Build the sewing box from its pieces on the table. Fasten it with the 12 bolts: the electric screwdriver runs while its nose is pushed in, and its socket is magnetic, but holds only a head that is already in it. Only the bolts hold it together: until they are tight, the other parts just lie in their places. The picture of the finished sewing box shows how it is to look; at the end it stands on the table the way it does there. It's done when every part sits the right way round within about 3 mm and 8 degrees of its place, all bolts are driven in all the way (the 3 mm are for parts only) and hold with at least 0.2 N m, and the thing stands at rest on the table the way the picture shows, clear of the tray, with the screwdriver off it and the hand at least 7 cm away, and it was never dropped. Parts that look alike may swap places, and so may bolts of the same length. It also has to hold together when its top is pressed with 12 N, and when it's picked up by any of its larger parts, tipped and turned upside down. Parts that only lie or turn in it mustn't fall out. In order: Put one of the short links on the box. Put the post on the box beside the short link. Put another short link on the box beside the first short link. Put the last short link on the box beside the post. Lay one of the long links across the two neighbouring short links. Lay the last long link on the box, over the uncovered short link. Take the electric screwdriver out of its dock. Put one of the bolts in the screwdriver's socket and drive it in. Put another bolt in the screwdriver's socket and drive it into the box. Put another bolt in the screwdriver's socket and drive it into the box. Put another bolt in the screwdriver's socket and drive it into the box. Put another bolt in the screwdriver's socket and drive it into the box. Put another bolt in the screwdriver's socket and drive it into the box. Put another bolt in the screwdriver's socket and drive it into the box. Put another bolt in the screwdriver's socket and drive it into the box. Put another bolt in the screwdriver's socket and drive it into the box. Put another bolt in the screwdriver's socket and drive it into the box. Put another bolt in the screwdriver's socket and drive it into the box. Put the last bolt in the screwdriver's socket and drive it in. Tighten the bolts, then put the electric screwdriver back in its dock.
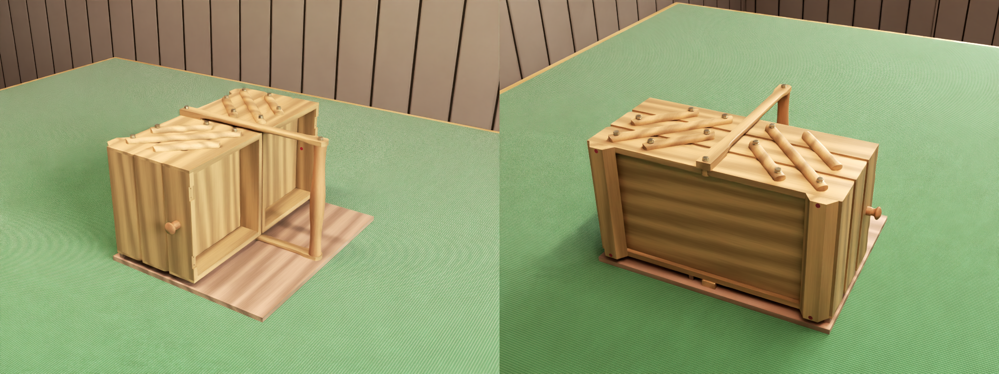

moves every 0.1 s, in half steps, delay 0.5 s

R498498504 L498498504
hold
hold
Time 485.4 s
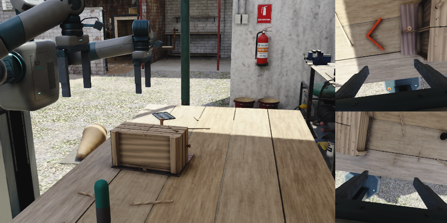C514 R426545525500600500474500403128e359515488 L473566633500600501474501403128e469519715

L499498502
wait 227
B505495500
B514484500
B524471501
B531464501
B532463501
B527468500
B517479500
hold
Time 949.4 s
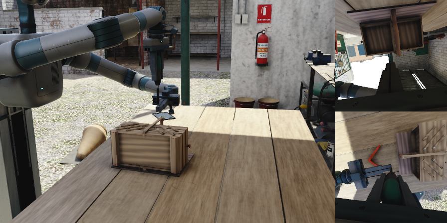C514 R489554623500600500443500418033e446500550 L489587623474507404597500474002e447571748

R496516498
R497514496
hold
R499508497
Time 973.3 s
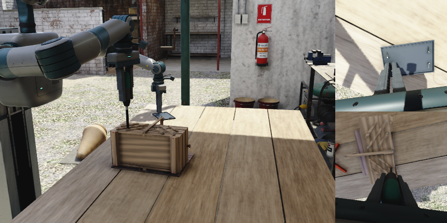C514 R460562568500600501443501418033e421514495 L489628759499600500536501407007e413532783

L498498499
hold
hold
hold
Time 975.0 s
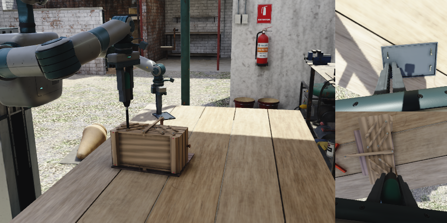C514 R460563568500600500443500418033e421515495 L489630759499600500540501408007e414533783

R496506498
hold
hold
R498506499
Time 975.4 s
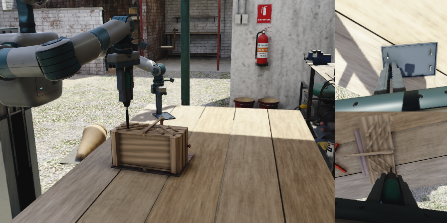C514 R460563568500600500443500418033e422516495 L489630759499600500540501408007e414533783

hold
hold
hold
hold
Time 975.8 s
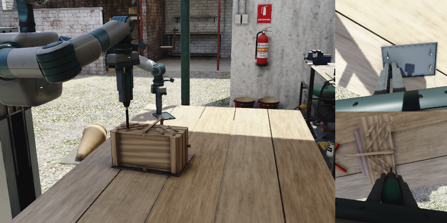C514 R460563568501600500443501418033e422517495 L489630759499600500540501408007e414533783

hold
R498506499
hold
hold
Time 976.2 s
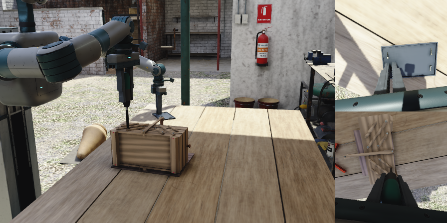C514 R460563568500600500443501418033e422517495 L489630759499600500540501408007e414533783

hold
hold
hold
R496506498
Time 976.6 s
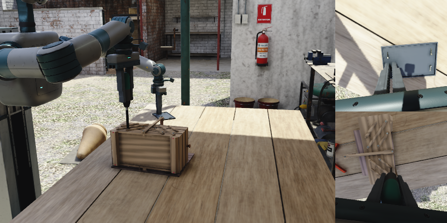C514 R460563568500600500443500418033e422517495 L489630759499600500540501408007e414533783

hold
hold
hold
hold
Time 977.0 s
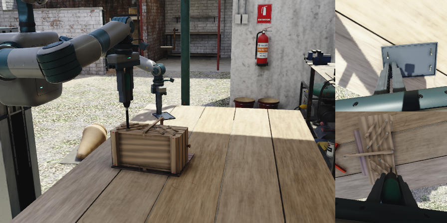C514 R460564568500600500443500418033e422517495 L489630759499600500540501408007e414533783

L498500499500498500493
R498506499
hold
hold
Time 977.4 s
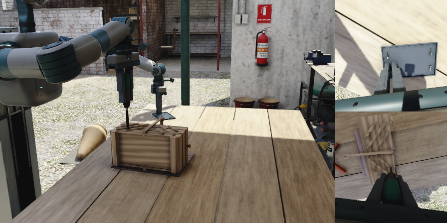C514 R460564568501600500443501418033e422517495 L489630759499600500540501408007e414533783

hold
hold
hold
hold
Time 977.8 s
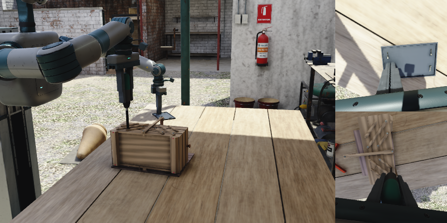C514 R460564568501600501443501418033e422517495 L489630759499600500540501408001e414533783

R498506499
hold
hold
hold
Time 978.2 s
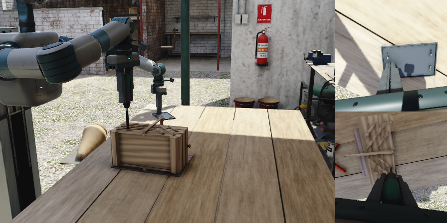C514 R460564568500600500443501418033e422517495 L489630759499600500540500408001e414533783

hold
hold
R496506498
hold
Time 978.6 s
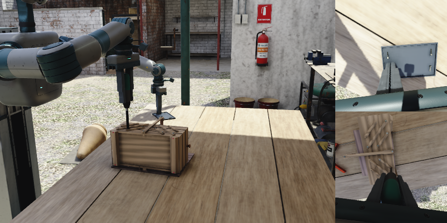C514 R460564568500600500443500418033e422517495 L489630759499600500540501409002e414533783

hold
hold
hold
hold
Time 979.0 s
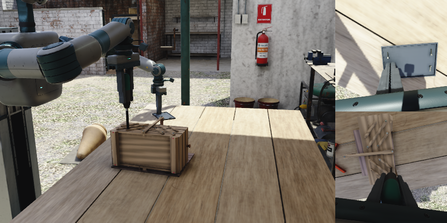C514 R460564568500600500443500418033e422517495 L489630759499600500540501409002e414533783

R498506499 L497488496
L497464496
L499432484496498500500
L498400463489494504500
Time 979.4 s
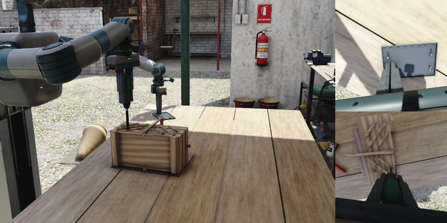C514 R460564568501600500443501418033e422517495 L489630759499600500540501409002e414533783

L497394432479488506500
L498406399468480511500
L496430371460476514500
R498506499 L496450353455472520500
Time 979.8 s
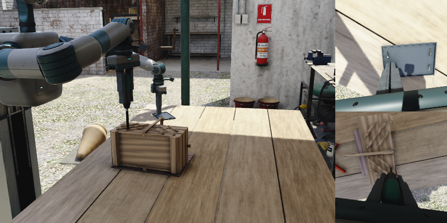C514 R460565568500600500443500418033e422518495 L489626758499600500541500409002e413531784

L498460343452472521500
L498468339451470523500e543528481
L498470339452472526500
L495472340451472527500
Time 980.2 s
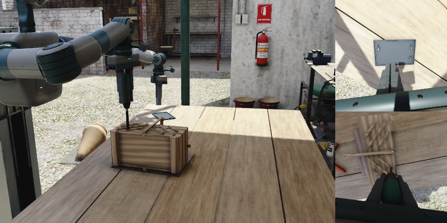C514 R460565568501600500443501418033e422518495 L489611745495599486549490413002e413530783

L495470342452474530500
L495470344454474531500
L496470343453474533500
L498468343455476534500
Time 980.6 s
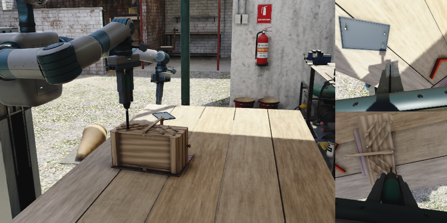C514 R460565568500600500443500418033e422518495 L489606720488591460564476427002e419534781

L498466343454478535500
L497466345455480538500
L497466345455482538500e548560452
L499464346457484539500
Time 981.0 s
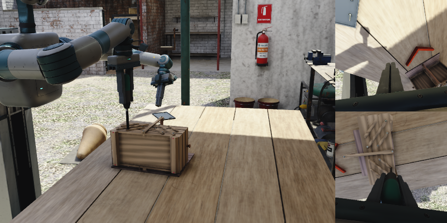C514 R460565568500600500443500418033e422518495 L488601691481572433580472447002e426540777

L498464348457486539500
L500464349458488542500
L498464352458490542500
L497466354461492539500
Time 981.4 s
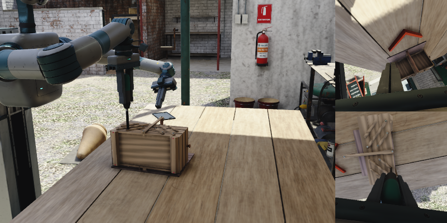C514 R460565568500600500443500418033e422518495 L488596666476549416590478462002e433549770

L493472368469494532500e535572428
L489480390479496521500
L489488421
L491494455
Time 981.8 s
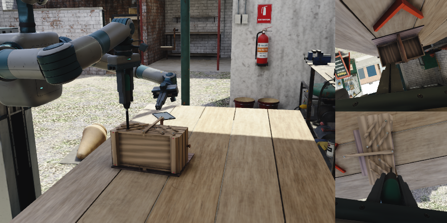C514 R460565568500600500443500418033e422518495 L488591645474525407595490471002e440561760

hold
hold
L496498498500500500500
hold
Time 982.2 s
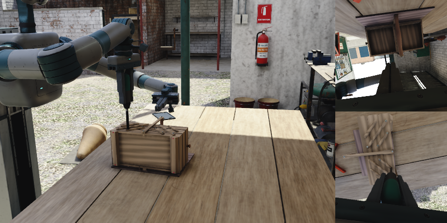C514 R460565568500600500443500418033e422518495 L487587626474508404596500474002e445570750

hold
hold
hold
hold
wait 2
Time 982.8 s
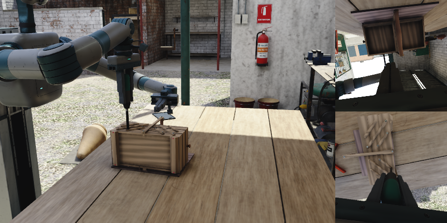C514 R460565568500600500443500418033e422518495 L487587624474507404597501474002e446571749

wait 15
R496498498e498492499
R498476499e496464500
R501452507e497434507
R513436528e508410529 L498498499
R526430557
R539448585e550436580
R547468605
R553482615
R553486619
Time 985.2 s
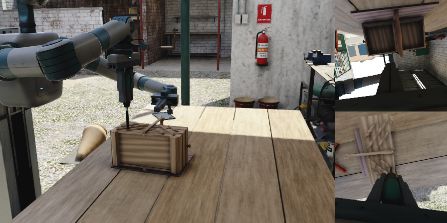C514 R460561569500600500443500418033e422510496 L487587624474507404597501474002e446571749

R553486619
R553486619
R554486617
R554486617e544486626
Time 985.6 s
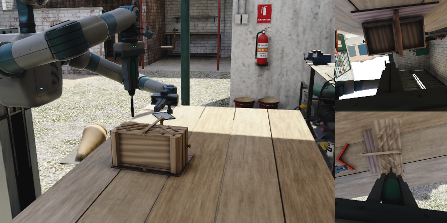C514 R467553582500600500443500418033e430501510 L487587624474507404597501474002e446571749

R555486616
R550492604
R538508578
R523520549
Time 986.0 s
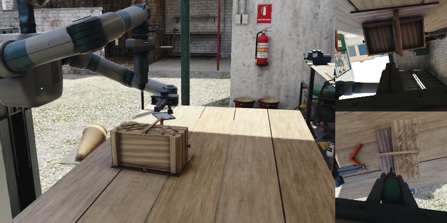C514 R476552601499600500443500418033e440499529 L487587624474507404597501474002e446571749

R509520522
hold
hold
hold
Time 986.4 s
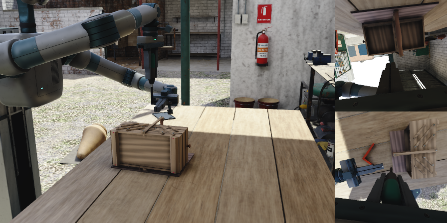C514 R485550620499600500443500418033e445497548 L487587624474507404597501474002e446571749

hold
hold
hold
hold
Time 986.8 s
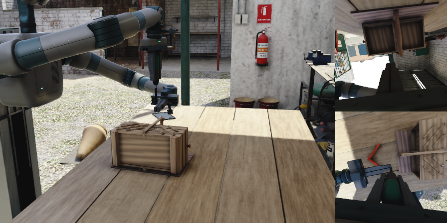C514 R487554624500600500443500418033e446499550 L487587624474507404597501474002e446571749

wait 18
R498498499
R499506497
R501512498
R499516497
R499516497
R497516496
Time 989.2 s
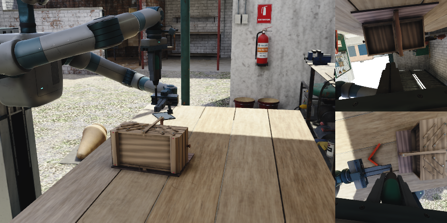C514 R487554624500600500443500418033e446499550 L487587624474507404597501474002e446571749

R497516496
R497516496
R497514496
hold
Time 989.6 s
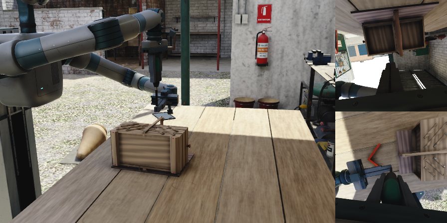C514 R487556624500600500443500418033e446501550 L487588624474508404597501474002e446571749

R498510499
R498506499
hold
R494506499
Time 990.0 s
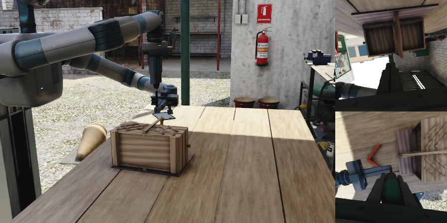C514 R487558624500600500443500418033e447502550 L487588624474509404597501474002e446571749

R495504497
R495500496
R497496496
R497492496
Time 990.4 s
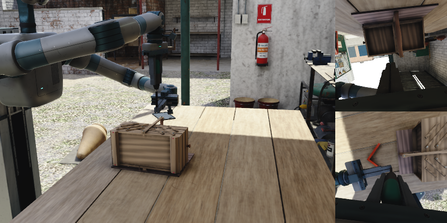C514 R487558624500600500443500418033e447502550 L487588624474508404597501474002e446571749

R496490498
hold
hold
hold
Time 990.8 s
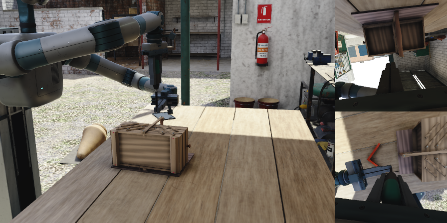C514 R487558624500600501443501418033e447502550 L487588624474508404597500474002e446571749

hold
hold
hold
hold
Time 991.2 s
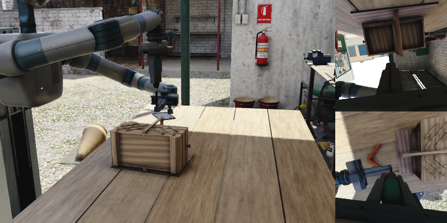C514 R487557624500600501443501418033e446501550 L487587624474507404597500474002e446571749

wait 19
L498496499498500499514
L498496499500500500507
hold
L496498498
hold
L496498503
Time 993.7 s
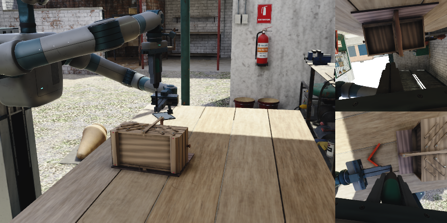C514 R487557624500600501443501418033e446501550 L487587624474507404597500474003e446571749

R498492499 L500498509
R494482488 L503498521
R492470471 L508498535
R484468441 L507504550509498509500
R477476406 L505512563525496521500
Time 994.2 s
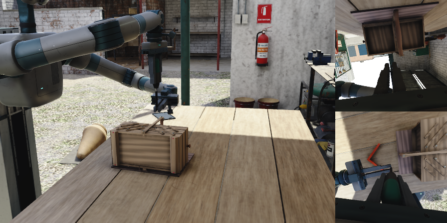C514 R487557624500600500443500418033e447501550 L487587624474507404597501474009e446571749

R471490377 L503522586548492539500
R469498363 L500532609565486554500
R465502361 L502538630576476564500e481384566
R466500364 L502542643583468567500
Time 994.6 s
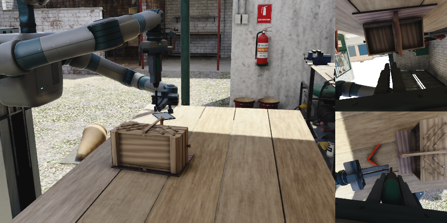C514 R487555622500600500443500418033e446500547 L488587628474507404597501474007e444570752

R467508384 L504542651584458565500
R476520413499500502500e465516430 L505542654585452563500
R484524446 L507542655583444558500
L508542657581438553500
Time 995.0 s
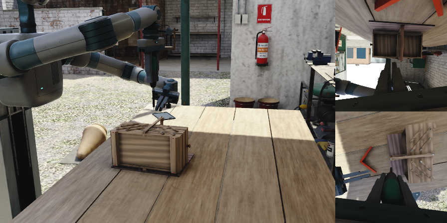C514 R482553601501600501443501418033e440501527 L489592644475530408593533486007e442556761

L508538657580430546500
L507536659579426538500
L505532658577420533500
L505532658576416526500
